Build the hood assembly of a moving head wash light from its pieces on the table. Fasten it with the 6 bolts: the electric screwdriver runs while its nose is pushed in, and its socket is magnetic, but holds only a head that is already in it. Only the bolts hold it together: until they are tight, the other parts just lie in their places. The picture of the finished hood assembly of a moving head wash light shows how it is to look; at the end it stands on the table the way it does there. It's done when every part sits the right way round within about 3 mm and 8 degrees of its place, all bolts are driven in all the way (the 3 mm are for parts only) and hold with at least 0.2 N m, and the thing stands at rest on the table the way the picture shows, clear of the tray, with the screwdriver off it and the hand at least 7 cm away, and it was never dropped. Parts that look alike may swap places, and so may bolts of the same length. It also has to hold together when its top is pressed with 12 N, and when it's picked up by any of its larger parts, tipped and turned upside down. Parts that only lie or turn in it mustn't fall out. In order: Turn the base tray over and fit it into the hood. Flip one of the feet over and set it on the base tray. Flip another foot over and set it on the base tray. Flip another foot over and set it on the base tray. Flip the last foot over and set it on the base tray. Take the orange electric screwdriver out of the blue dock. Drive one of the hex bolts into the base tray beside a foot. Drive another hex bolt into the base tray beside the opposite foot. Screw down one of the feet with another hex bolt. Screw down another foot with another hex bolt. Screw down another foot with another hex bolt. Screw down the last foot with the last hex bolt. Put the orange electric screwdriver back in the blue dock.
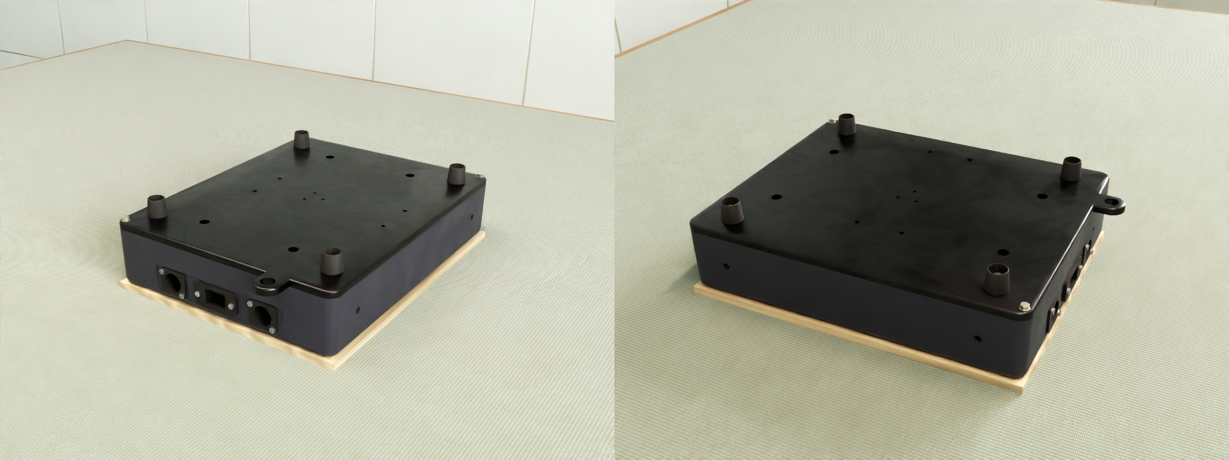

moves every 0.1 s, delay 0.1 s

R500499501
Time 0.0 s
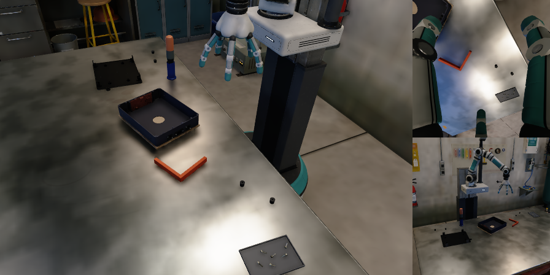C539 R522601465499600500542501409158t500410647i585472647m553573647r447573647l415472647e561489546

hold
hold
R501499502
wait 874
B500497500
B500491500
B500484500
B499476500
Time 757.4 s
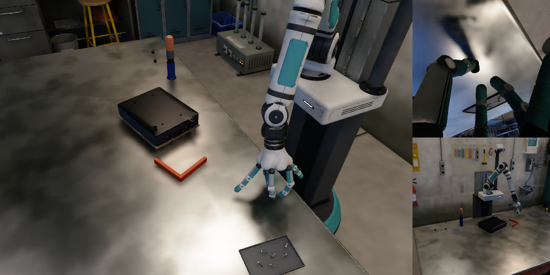C539 R556681407509593464523463410031t500473649i612464629m513518647r487518647l391465632e576532471

R499493505t500505498
R498490502
R499485494
R499480486
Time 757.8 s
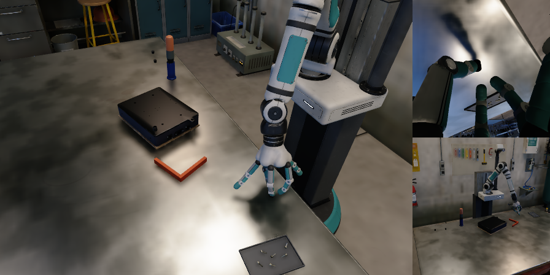C539 R556679408509593464523463410028t500477647i612464629m513518647r487518647l391465632e577531473

R500480484
R500485488
R500491493
hold
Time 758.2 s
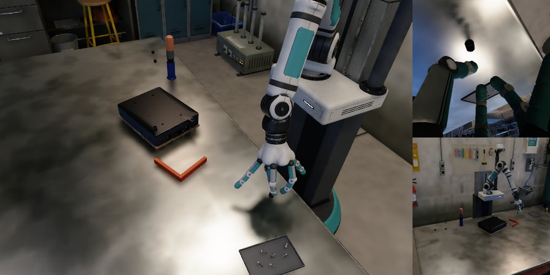C539 R555671402509593464523463410028t500478647i612464629m513518647r487518647l391465632e580529475

hold
hold
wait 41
R501499502500499501500
R501500502501496501500
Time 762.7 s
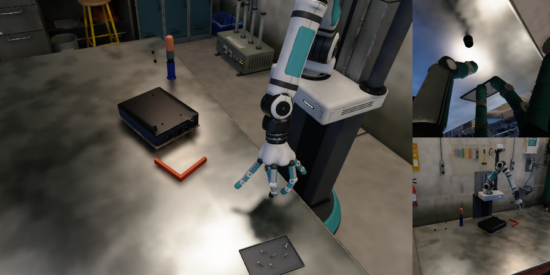C539 R555671401509593464523463410028t500478647i612464629m513518647r487518647l391465632e580529475

R501501503502492502500
R500503504504487503500
R500504505505483504500
R501506506507480506500
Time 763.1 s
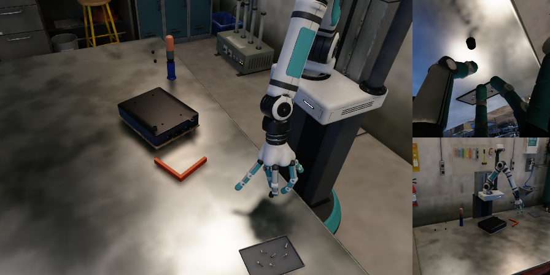C539 R555671402510594468535466412028t500478647i612464629m513518647r487518647l391465632e579529474

R501506506508478507500
R501506506508477507500
R501506505508477506500
R501506506508478507500
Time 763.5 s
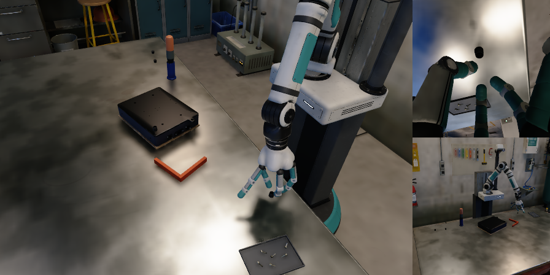C539 R555674405509598481563480425028t500478647i612464629m513518647r487518647l391465632e579531470

R502506506508479507500
R502506506508479507500
R501508505507483506500
R501513503504490504500
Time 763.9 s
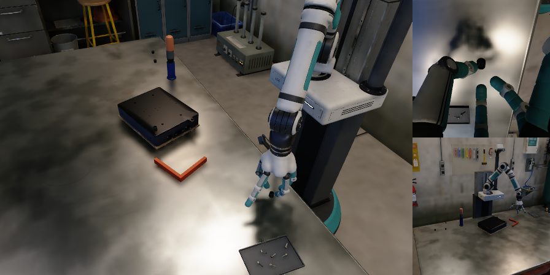C539 R556678407503600495585495448028t500478647i612464629m513518647r487518647l391465632e580534466

R502515503502496502500
R501513502
R500508501
hold
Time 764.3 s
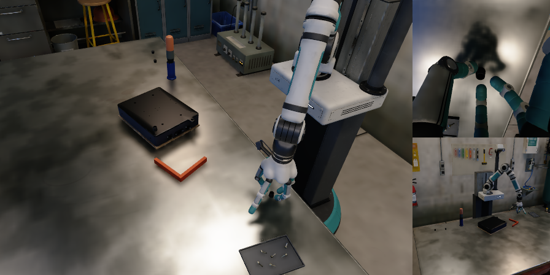C539 R556683408499600500590500456028t500478647i612464629m513518647r487518647l391465632e580537462

hold
R501499501
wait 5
Rt500502500m499499500r500499500
Rt500505500m497497500r502496500
Rt500506500m497496500r503496500
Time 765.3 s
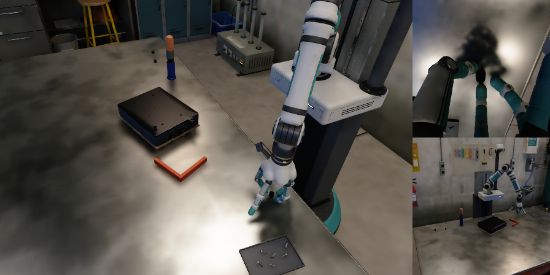C539 R556684408499600500590500456028t500478647i612464629m513518647r487518647l391465632e579537461

R500499501500499500500t500505500m497496500r503496500
Rt500503499m499498499r502498499l497499497
Rt500505497i498501502m497496498r503496498l499499499
Rt500501500i501500500m500499500r501499500l497499497
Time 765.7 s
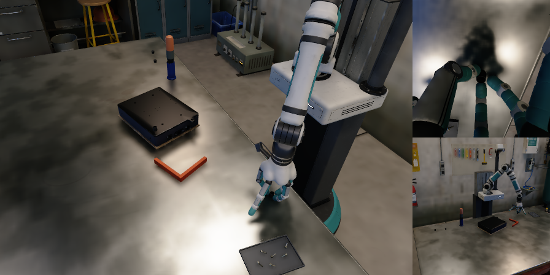C539 R556684408499600500590500457017t500485647i612464629m510514647r490514647l391465632e579537461

Rt500503501m498497501r502497501
Rt500499500m500501500r500500499
Rt500503498i497501503m498498498r502498498l499500499
Rt500503497i495502505l502500501
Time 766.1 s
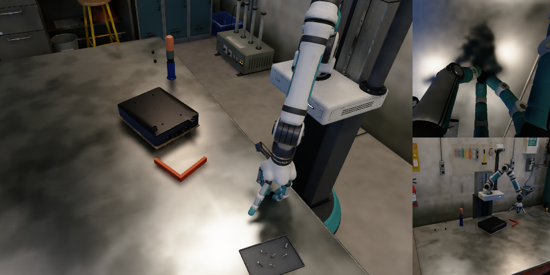C539 R556684408499600500590500457013t500486647i613463629m509513647r491512646l390465632e579537461

Rt500504498i494502505m498497499r502497499l503501502
Ri495502505l502501502
Ri496501503
Ri495501504l499499499
